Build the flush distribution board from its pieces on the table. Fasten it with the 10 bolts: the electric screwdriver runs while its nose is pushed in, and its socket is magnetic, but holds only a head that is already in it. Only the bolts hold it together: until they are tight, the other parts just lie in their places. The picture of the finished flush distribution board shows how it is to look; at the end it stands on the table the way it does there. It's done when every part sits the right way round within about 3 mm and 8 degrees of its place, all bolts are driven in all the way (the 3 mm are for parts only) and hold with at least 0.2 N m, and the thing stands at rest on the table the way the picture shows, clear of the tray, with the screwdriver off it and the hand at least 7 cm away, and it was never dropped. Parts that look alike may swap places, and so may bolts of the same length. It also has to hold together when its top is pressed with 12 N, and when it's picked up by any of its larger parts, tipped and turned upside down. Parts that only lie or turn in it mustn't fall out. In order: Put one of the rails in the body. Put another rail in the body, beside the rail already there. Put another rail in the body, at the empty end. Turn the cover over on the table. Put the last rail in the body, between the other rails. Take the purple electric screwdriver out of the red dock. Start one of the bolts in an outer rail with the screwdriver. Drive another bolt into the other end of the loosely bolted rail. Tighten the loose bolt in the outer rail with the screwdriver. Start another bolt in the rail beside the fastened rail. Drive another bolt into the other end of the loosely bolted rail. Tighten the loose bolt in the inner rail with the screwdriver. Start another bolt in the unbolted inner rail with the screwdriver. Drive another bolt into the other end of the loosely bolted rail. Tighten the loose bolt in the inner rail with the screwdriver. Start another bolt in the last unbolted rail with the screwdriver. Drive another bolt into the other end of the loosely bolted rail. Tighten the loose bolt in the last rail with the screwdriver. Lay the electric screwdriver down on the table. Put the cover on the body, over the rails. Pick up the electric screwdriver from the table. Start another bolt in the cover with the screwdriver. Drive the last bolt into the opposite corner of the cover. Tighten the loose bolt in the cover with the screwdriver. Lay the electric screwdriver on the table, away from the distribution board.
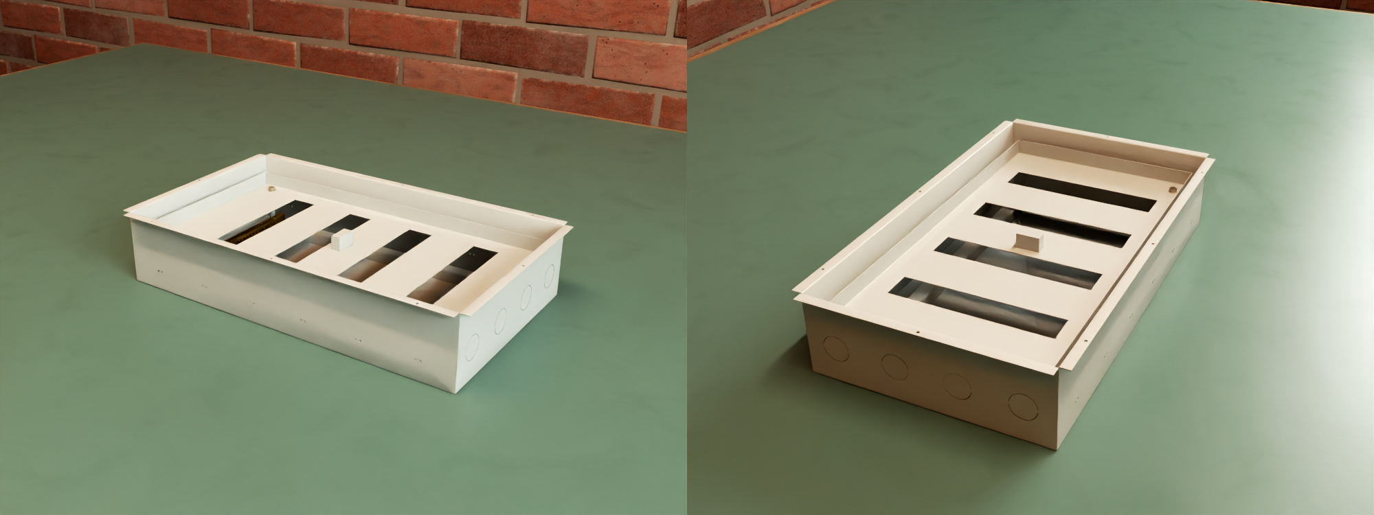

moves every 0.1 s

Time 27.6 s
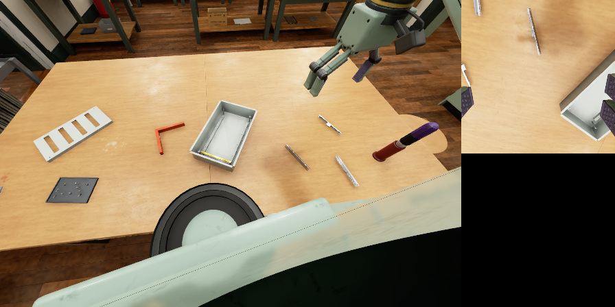C560 R564564337500600500405500470120e579542257 E482560

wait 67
E493499
E471496
E438492
E405488
E382485
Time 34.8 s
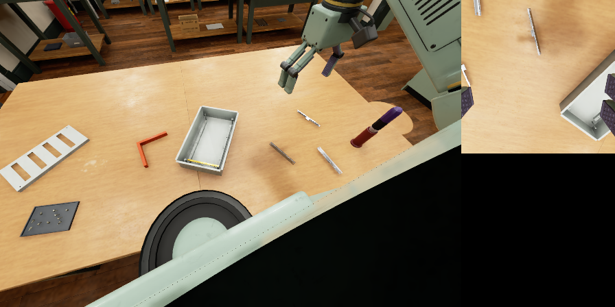C558 R543565347500600500413500452120e574543272 E471559

E378485
E392486
E422490
hold
hold
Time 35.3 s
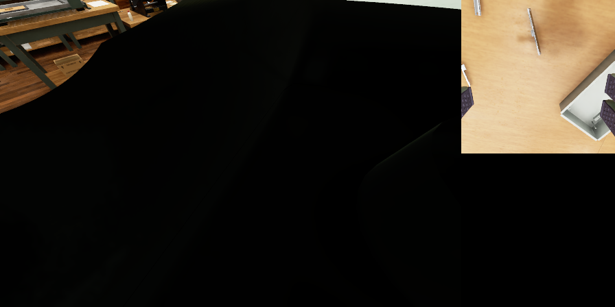C554 R483566353500600500448500415120e547544302 E441555

hold
hold
hold
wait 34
E502500
E518499
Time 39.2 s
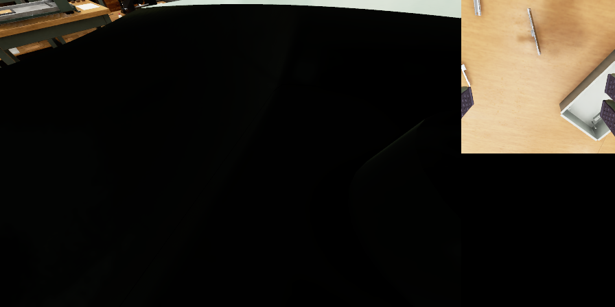C554 R481566352500600500449500414120e546544303 E440555

E546497
E581495
E610493
E625492
E624492
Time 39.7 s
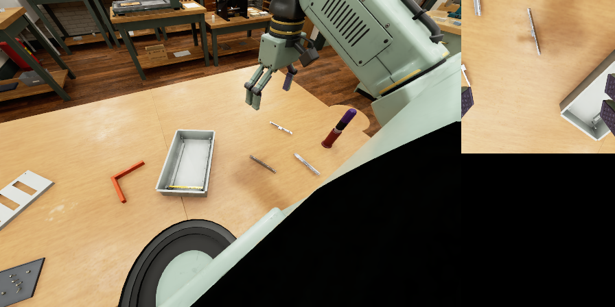C553 R537566348500600500416500446120e572544275 E467553

E607493
E574495
hold
hold
hold
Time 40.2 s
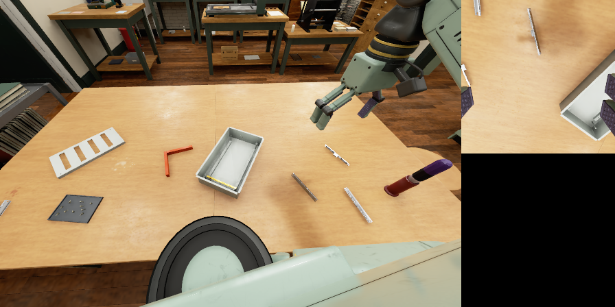C551 R570566331500600500403500476120e580544250 E486552

hold
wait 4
B497497499
B492491496
B486485492
B479478488
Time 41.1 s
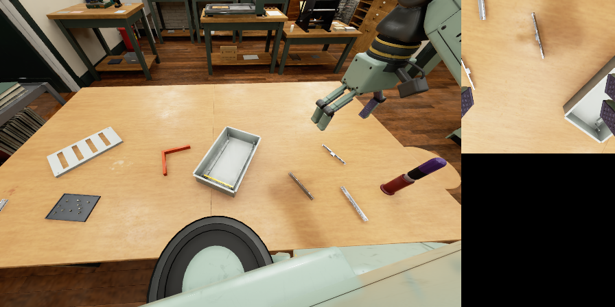C551 R571566330500600500403500476120e581544250 E486552

B473472485
B468467483
B465464482
B463462481
B461460479
